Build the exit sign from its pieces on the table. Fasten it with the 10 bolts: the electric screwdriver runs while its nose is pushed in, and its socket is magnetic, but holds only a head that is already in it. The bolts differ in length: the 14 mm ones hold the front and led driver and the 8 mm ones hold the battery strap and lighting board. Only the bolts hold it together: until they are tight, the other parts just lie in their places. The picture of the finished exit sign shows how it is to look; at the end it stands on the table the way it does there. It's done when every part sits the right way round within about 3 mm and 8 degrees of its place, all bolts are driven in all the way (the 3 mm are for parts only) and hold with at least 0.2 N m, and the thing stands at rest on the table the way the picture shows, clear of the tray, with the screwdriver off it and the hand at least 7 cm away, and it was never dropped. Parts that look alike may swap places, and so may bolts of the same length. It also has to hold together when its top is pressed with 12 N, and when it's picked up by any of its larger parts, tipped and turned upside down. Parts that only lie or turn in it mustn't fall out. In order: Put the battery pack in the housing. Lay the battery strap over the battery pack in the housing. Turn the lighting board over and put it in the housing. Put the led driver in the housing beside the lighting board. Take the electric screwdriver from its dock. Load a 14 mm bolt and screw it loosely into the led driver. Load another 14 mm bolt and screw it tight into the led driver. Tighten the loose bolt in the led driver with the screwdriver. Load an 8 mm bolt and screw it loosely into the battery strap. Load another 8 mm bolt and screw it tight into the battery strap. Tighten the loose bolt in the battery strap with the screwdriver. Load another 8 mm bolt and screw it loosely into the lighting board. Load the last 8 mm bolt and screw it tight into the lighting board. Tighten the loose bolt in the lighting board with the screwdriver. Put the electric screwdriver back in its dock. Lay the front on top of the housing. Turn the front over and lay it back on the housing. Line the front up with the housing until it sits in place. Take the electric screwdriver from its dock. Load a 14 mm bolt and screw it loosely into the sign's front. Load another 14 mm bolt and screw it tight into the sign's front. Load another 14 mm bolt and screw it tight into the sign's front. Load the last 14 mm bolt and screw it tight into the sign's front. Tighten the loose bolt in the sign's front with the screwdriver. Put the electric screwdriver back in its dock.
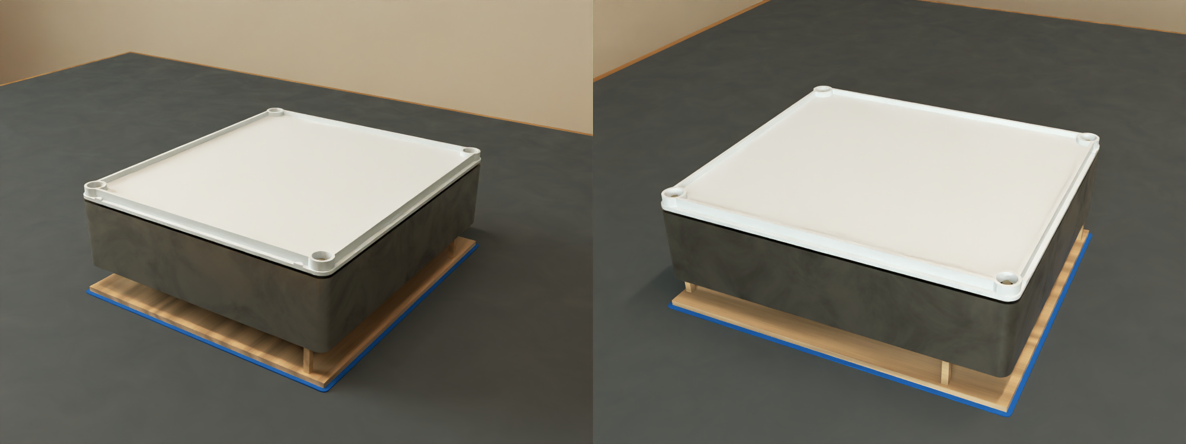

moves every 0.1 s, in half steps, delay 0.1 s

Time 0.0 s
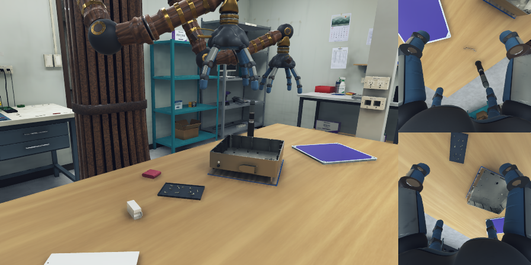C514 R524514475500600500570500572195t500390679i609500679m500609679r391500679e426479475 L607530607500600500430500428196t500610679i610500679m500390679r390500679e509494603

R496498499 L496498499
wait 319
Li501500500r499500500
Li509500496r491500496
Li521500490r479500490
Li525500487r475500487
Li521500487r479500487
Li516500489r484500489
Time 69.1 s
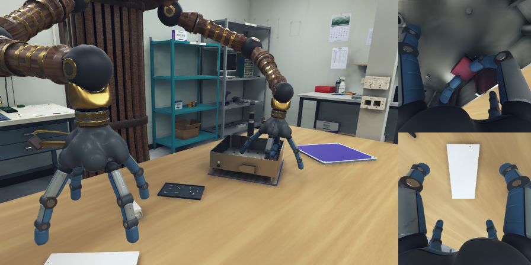C514 R453572371500600500566500575195t500390679i609500679m500609679r391500679e367489430 L578596518490600500547505588035t500528662i623500673m500474663r377500673e567479611

L500498502r505500502
L500496502e501494490
L500494502
L498494502i499500500
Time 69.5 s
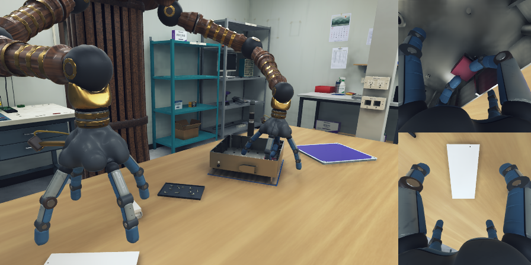C514 R453572371500600500566500575195t500390679i609500679m500609679r391500679e367489430 L578595518490599500547505588035t500528662i616500677m500474663r384500676e567478610

hold
hold
hold
hold
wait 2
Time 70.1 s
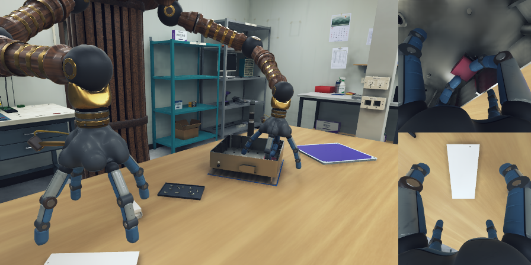C514 R453572371500600500566500575195t500390679i609500679m500609679r391500679e367489430 L578595518490599499547505588035t500528663i615500677m500474663r384500677e567478610

L500494502
L497492504
L497488504
L497484504500500498500
L498486502503498496500
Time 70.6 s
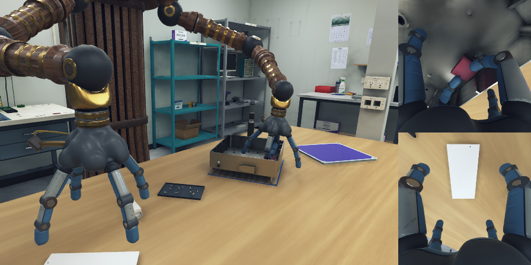C514 R453572371500600500566500575195t500390679i609500679m500609679r391500679e367489430 L577594518490599499547505588035t500528663i615500677m500474663r384500677e567477611

L497490504504498497500
Lm500505497
L497498504502498498500
L497498504502498498500
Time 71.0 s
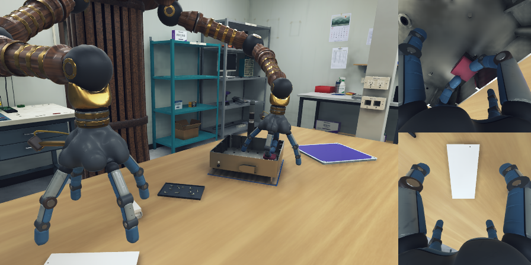C514 R453572371500600500566500575195t500390679i609500679m500609679r391500679e367489430 L577591518492600501546502589035t500528663i615500677m500474663r384500677e568475611

hold
hold
Lt500496497
hold
hold
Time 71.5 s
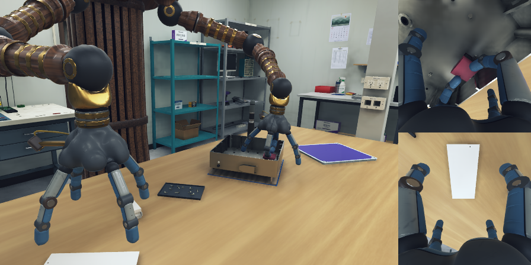C514 R453572371500600500566500575195t500390679i609500679m500609679r391500679e367489430 L577591518493600502545501589035t500528663i615500677m500474663r384500677e568475610

hold
Lt500496498
hold
hold
hold
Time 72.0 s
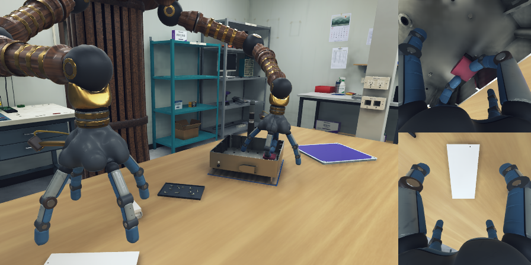C514 R453572371500600500566500575195t500390679i609500679m500609679r391500679e367489430 L577591518493600502545501589035t500528662i615500677m500474663r384500677e568475610

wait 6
L500500502
L500502500498502500500
L500506500498504500500
L500510500498504502500
L500512500
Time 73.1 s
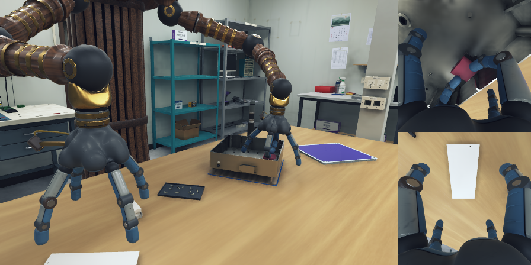C514 R453572371500600500566500575195t500390679i609500679m500609679r391500679e367489430 L577592518493600502547502588035t500528662i615500677m500474663r384500677e568476610

L502514502
L502510502
L500504502
L500502502
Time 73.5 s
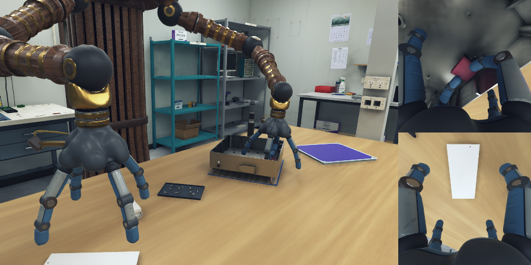C514 R453572371500600500566500575195t500390679i609500679m500609679r391500679e367489430 L578595518492600501548503588035t500528663i615500677m500474663r384500677e567478610

hold
L500502502
L500504502
hold
hold
L497504504
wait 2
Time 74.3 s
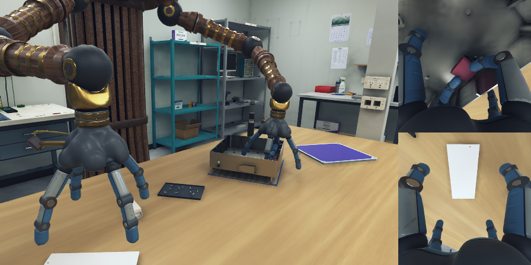C514 R453572371500600500566500575195t500390679i609500679m500609679r391500679e367489430 L578596518492600501548503588035t500528662i615500677m500474662r384500677e567478609

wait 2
Lt500497498m500504498
Lt500499500m500501500
Lt500501500m500499500
Lt500502500m500498500
Lt500503500m500497500
Lt500504501m500496501
Lt500505501m500495501
Lm500495502
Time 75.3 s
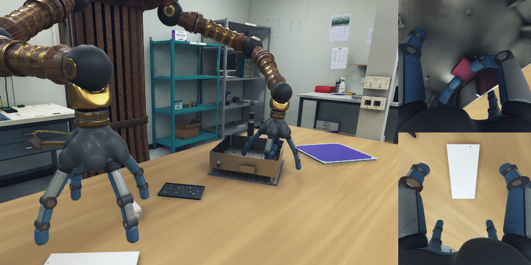C514 R453572371500600500566500575195t500390679i609500679m500609679r391500679e367489430 L578596518492600501548503588037t500529661i615500677m500473661r384500677e567478609

Lt500504502
L500498502m500496502
L500494502
L500486502t500499500
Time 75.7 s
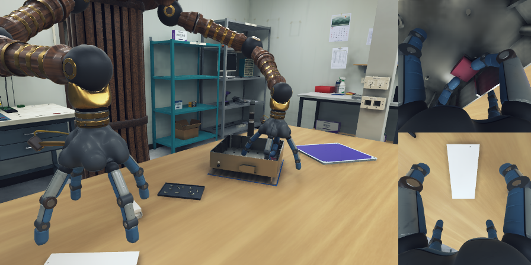C514 R453572371500600500566500575195t500390679i609500679m500609679r391500679e367489430 L578596518492600501548503588045t500534663i615500677m500469662r384500677e567478610

L502474502t500498500i511500494r489500494
L506454503i517500491m500501500r483500491e510472499
L508438501i517500490r483500490
L506430499i516500490r485500490
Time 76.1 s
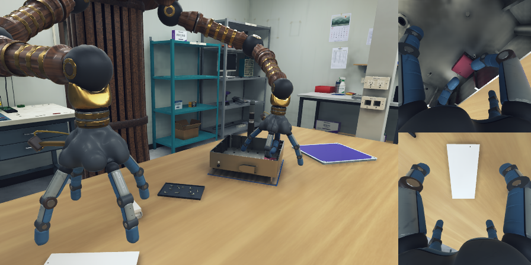C514 R453572371500600500566500575195t500390679i609500679m500609679r391500679e367489430 L578590518492600501548503588046t500533663i624500673m500467663r375500672e568474611

L502434498i513500491r487500490
L502450502i511500492e508472497
L499468504i507500494r493500495
L500484502r496500497
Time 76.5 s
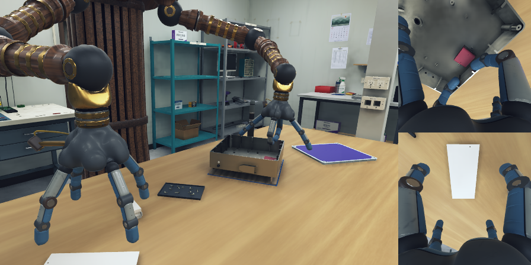C514 R453572371500600500566500575195t500390679i609500679m500609679r391500679e367489430 L579577518493600501548503588045t500532663i642500661m500468663r358500661e571467613

hold
Li503500497
Lr497500498
hold
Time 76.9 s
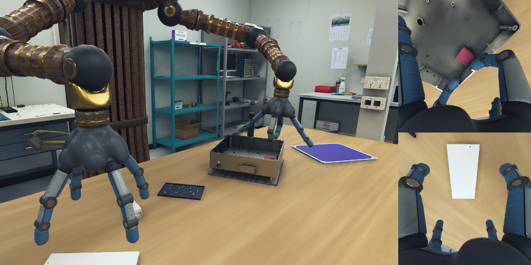C514 R453572371500600500566500575195t500390679i609500679m500609679r391500679e367489430 L579575518492600501548503588045t500532663i643500660m500468663r357500660e571465614

Lr498500498
Lr499500499
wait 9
Lt500501500m500498500
L497506504
L496516503
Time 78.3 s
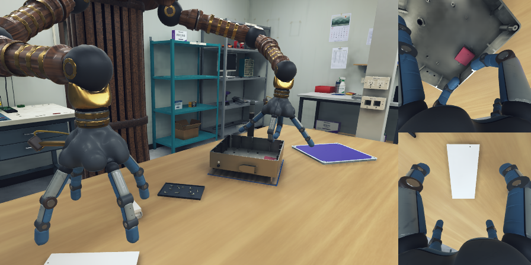C514 R453572371500600500566500575195t500390679i609500679m500609679r391500679e367489430 L579575518492600501548503588045t500532663i643500660m500468663r354500657e571466614

L496528503
L494538503502498498500
L494544501
L494542499502498498500
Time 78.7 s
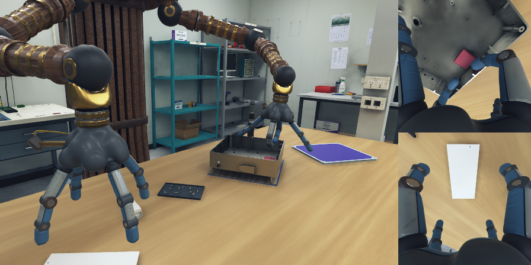C514 R453572371500600500566500575195t500390679i609500679m500609679r391500679e367489430 L579581518492600502547502588048t500533663i643500660m500466663r354500657e570469612

L496532501e495516479
L497520504
L500508502
L497502504500498500500
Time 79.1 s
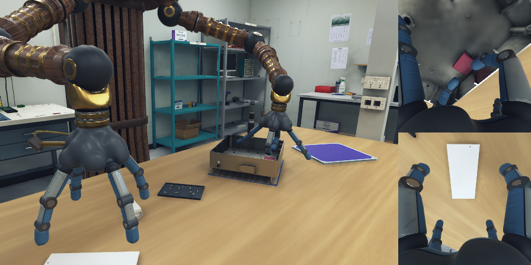C514 R453572371500600500566500575195t500390679i609500679m500609679r391500679e367489430 L578589518493600503546500589048t500533663i643500660m500466663r354500657e569473610

hold
hold
hold
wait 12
L500502500
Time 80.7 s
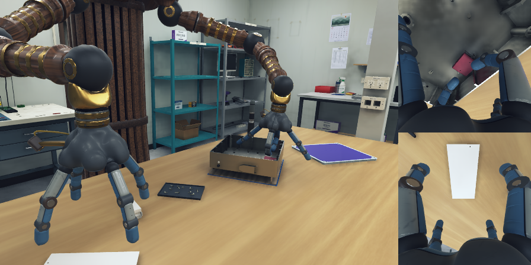C514 R453572371500600500566500575195t500390679i609500679m500609679r391500679e367489430 L578589518493600503545500589048t500533663i643500660m500466663r354500657e569473610

L500506500
L498512500
L496520501498500502500
L497520504
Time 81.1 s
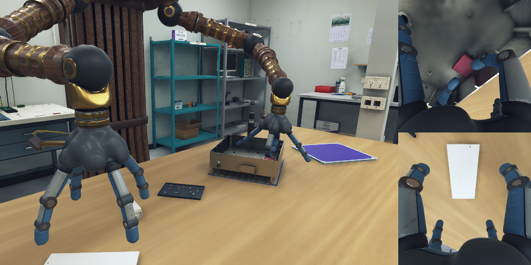C514 R453572371500600500566500575195t500390679i609500679m500609679r391500679e367489430 L578591518492600503546501589048t500533663i643500660m500466663r354500657e568475609

L497516504
L498512502
L498508502
L500502502
